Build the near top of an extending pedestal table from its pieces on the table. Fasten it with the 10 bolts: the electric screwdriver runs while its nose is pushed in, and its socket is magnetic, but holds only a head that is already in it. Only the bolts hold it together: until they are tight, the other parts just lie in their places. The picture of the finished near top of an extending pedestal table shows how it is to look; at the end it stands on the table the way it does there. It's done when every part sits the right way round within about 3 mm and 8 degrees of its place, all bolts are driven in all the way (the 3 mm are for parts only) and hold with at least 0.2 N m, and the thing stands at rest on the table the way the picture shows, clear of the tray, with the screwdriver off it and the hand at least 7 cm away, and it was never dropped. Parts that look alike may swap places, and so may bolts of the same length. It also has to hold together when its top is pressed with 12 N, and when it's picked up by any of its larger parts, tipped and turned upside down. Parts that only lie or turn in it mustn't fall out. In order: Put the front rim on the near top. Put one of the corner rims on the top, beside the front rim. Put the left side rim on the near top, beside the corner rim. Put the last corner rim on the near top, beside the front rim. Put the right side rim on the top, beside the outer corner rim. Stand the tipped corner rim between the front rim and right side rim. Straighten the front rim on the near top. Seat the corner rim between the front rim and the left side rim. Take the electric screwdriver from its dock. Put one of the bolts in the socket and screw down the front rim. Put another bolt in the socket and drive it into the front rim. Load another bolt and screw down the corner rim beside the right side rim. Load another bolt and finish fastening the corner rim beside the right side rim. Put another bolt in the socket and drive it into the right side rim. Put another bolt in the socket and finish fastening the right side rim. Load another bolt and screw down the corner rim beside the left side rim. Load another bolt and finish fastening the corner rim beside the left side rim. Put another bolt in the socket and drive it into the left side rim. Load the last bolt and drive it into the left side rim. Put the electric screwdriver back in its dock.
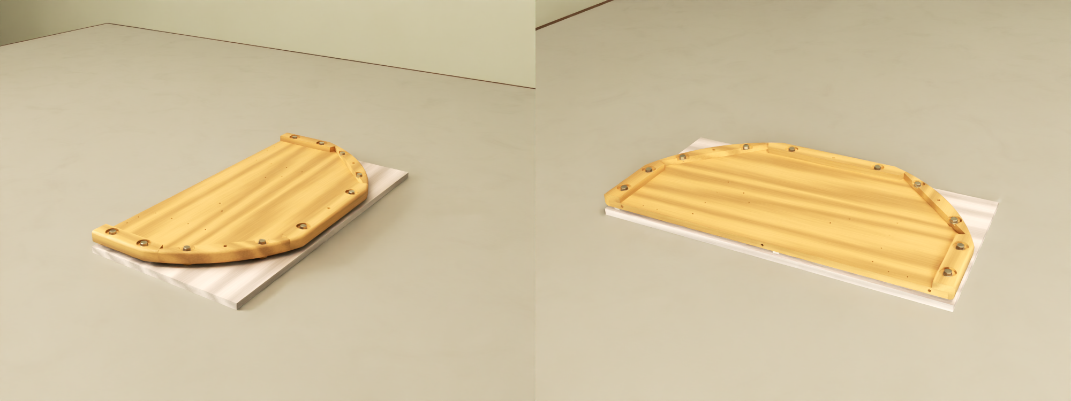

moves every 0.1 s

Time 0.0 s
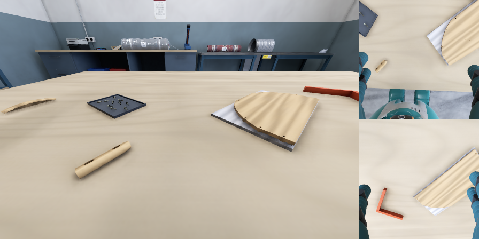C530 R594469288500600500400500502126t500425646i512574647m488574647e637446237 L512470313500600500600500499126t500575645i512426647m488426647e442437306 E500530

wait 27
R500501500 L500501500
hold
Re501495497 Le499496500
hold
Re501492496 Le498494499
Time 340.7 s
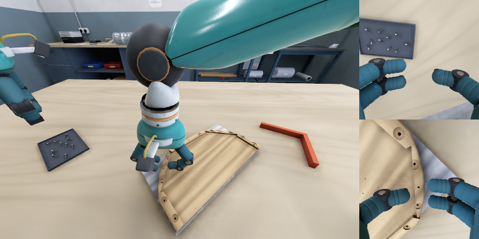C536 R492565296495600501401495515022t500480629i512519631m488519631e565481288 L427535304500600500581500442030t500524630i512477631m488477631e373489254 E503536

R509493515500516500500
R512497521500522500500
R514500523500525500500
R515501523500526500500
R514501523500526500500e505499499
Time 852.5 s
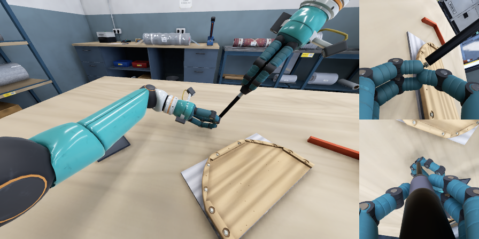C536 R542527322454589504440473425018t500483644i512519646m488517646e601472252 L527560322593531482512426433000t500506629i512496630m488497630e446533263 E512536

R501501500486527502500
R501500500484532503500
R501500499483535503500
R502500499482536503500e504494497
R502499499482536503500 Li500502499
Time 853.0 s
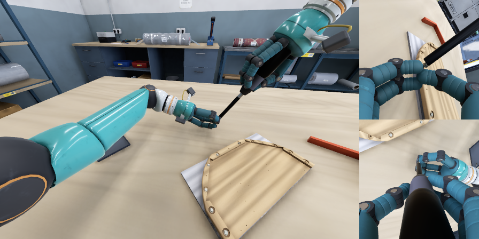C536 R542527322453588506412454487018t500483644i512519646m488517646e603470251 L527560322593531482512426433000t500506629i512496630m488497630e446533263 E512536

R501500499483533503500
R500500499486528503500
R500500500494513501500 Lt500498499
R500499501504491499500
R499499501512476498500e497501503
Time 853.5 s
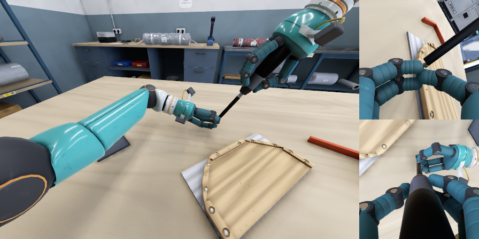C536 R542527322452588507414452513018t500483644i512519646m488517646e603470251 L527560322593531482512426433000t500506629i512496630m488497630e446533263 E512536

R499499501516468497500
R498499501518464497500
R499499501519463497500
R499499500519463496500e497502502
R499499500518464496500
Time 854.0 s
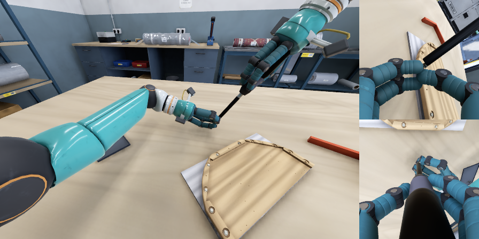C536 R542527322454589505426465442018t500483644i512519646m488517646e602472252 L527560322593531482512426433000t500506629i512496630m488497630e446533263 E512536

R498499500516468497500
R498501500513475498500
R499500499505491499500
R501500499495510501500e501497500
R501500500488523502500
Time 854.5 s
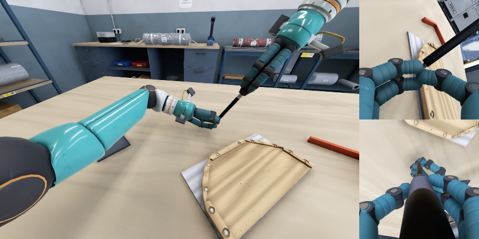C536 R541528322455589505441474424018t500483644i512519646m488517646e601473252 L527560322593531482512426433000t500506629i512496630m488497630e446533263 E512536

R501501500485530503500 Li500502499
R501501500484533503500
R501501499483534503500e503495499
R500501499484531503500
R500501499486527503500
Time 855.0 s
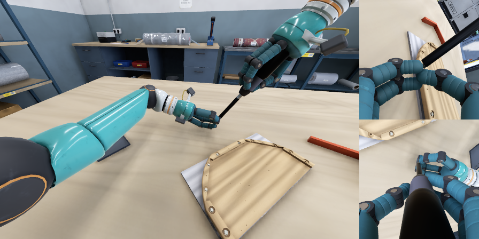C536 R542528322453588506413454481018t500483644i512519646m488517646e603471252 L526560322593532482512426434000t500505628i512496630m488497630e446533263 E512536

R500500500491519502500
R499500500496508500500
hold
Li500503499m500502499
hold
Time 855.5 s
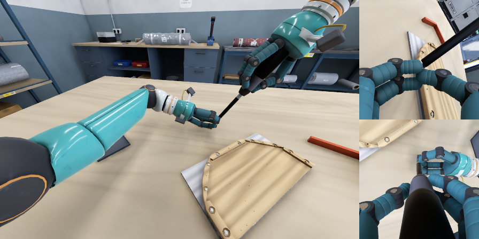C536 R542528322453588506412453494018t500483644i512519646m488517646e603471251 L526560322593531482512426434000t500505628i512496630m488497630e446533263 E512536

R500500499 Lt500498499
hold
Lt500497498
Li500504498m500503499
R500499500
R502496500 Lt500496497m500504498
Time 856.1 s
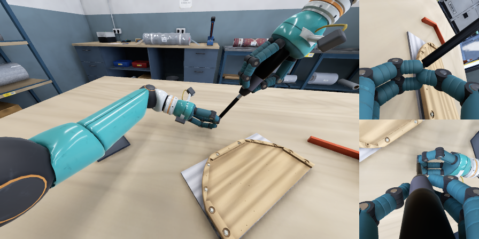C536 R542528322453588506412453494018t500483644i512519646m488517646e603471251 L527560322593531482512426433000t500505629i512496630m488497630e446533263 E512536

R503493499501499500500 Li500505497
R504493500503494500500 Lt500497498i500503498m500502498
R505495500506487499500 Lt500498499i500503499m500501499
R506499501511478498500e500500500
R507501501516470497500
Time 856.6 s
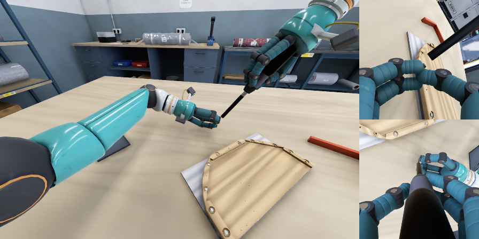C536 R544526321453588506415456472018t500483644i512519646m488517646e604470251 L527560322593531482512426433000t500505629i512496630m488497630e446533263 E512536

R508502501517467497500
R508502501516468497500
R506502501514472497500e499502500
R504501500511478498500
R503500500507486499500
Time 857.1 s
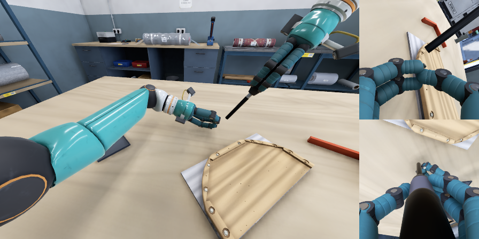C536 R548527322455589505445476420018t500483644i512519646m488517646e604473250 L527560322593531482512426433000t500505629i512496631m488497630e446533263 E512536

R502501500503492499500
hold
hold
hold
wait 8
R499499500
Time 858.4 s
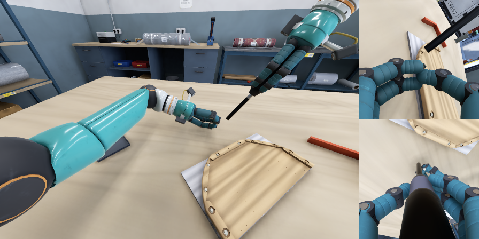C536 R548528322455589504449478417018t500483644i512519646m488517646e603473251 L527560322593531482512426433000t500505629i512496631m488497630e446533263 E512536

R496497500501500500500
R491496501
R489495502
R489495502500500501500
R491496502
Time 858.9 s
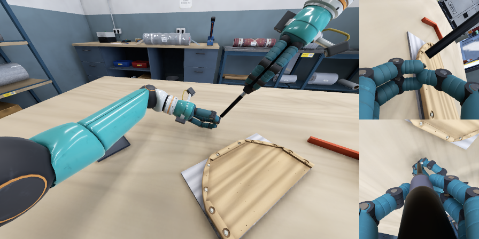C536 R544526323455589505449478417018t500483644i512520646m488516646e602473252 L527560322593531482512426433000t500505629i512496631m488497630e446533263 E512536

R495498501i500473488
Ri500471488m500483494
R500499500
Ri500471487
Rm500483493
hold
Rt500529484
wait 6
R500499499
R501500498498499500500
R501501498
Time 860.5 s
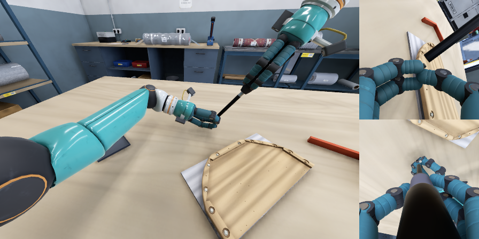C536 R543526323454589505449478417018t500483644i512521646m488515646e601473253 L527560322593531482512426433000t500505629i512496631m488497630e446533263 E512536

R500501499498499500500
R500502499
R499502499
hold
R499500500
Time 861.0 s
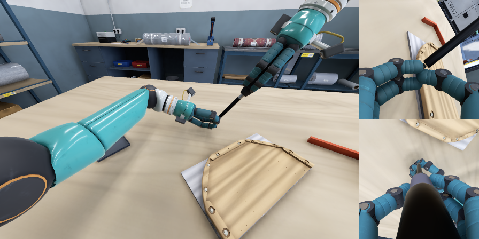C536 R542527322454589502450476417018t500483644i512521646m488515646e600474253 L527560322593531482512426433000t500505629i512496631m488497630e446533263 E512536

R500500500497504500500
R500500501494511500500e500496501
R500500501490520501500
R501500500486528501500
R501500499483533501500
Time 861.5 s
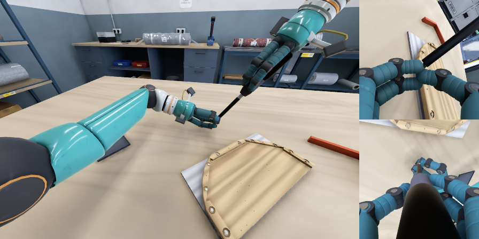C536 R542527322453589502433466434018t500483644i512521646m488515646e601472253 L527560322593532482512426434000t500505629i512496631m488497630e446533263 E512536

R501500499482536502500e502494498
R500500499482536502500
R500499499482536501500
R500501498483533501500
R500500499486527502500e503494499
